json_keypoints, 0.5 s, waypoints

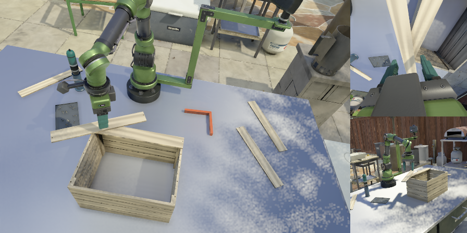R 386 -58 248, 1 -5 -100, 87 50 -2, 62. Camera 820 168 840, -64 1 -77, -13 98 12
{"arm": {"points": [385.4, -51.3, 368.1, 350.6, -78.0, 249.2, 421.6, -37.4, 247.4]}}

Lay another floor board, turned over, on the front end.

{"arm": {"points": [386.9, -64.0, 368.5, 351.8, -84.5, 248.4, 422.8, -43.8, 248.6]}}
